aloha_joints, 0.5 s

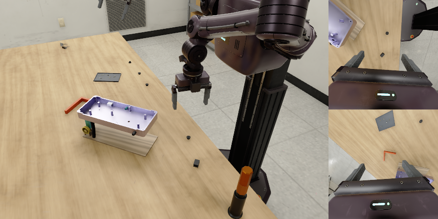R joints 6 136 -1 107 -57 31 71, 477 -454 426, 38 -9 -92, -71 61 -35, 110. L joints 122 30 -115 129 -66 16 86, 349 90 222, 0 0 -100, -98 17 0, 110. Torso joints 731. Base. Camera 758 764 782, -33 -73 -60, -91 41 0
[2.130, 0.529, -2.011, 2.252, -1.159, 0.285, 1.501, 1.00, 0.101, 2.381, -0.024, 1.860, -0.993, 0.537, 1.238, 1.00, 0.731, 0.000, 0.000, 0.000]

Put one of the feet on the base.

[2.131, 0.529, -2.011, 2.251, -1.160, 0.286, 1.501, 1.00, 0.409, 2.314, -0.403, 1.822, -0.901, 0.480, 0.537, 1.00, 0.730, 0.000, 0.000, 0.000]
